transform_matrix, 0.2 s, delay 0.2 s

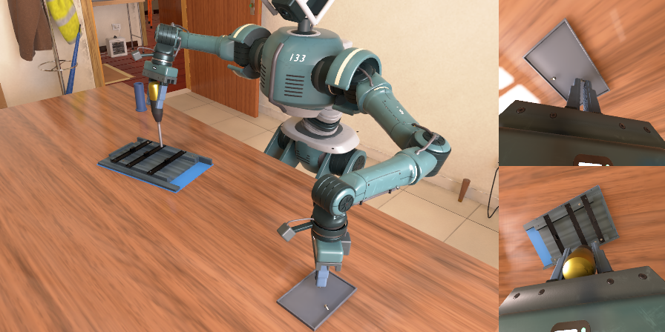R 406 -267 180, 33 4 -94, 10 -100 -1, 37. L 483 470 30, 0 0 -100, -72 -70 0, 7. Base. Camera 1020 808 647, -60 -63 -50, -73 69 2
right matrix: 0.938 0.096 0.332 0.406 0.088 -0.995 0.038 -0.267 0.334 -0.006 -0.942 0.180; gripper: 0.037
left matrix: 0.696 -0.718 -0.004 0.483 -0.718 -0.696 -0.001 0.470 -0.002 0.004 -1.000 0.030; gripper: 0.007
base: 0.000 0.000 0.000

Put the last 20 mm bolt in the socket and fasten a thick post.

right matrix: 0.938 0.097 0.332 0.406 0.090 -0.995 0.037 -0.267 0.334 -0.005 -0.943 0.174; gripper: 0.000
left matrix: 1.000 -0.014 0.000 0.481 -0.014 -1.000 -0.003 0.467 0.000 0.003 -1.000 0.034; gripper: 0.009
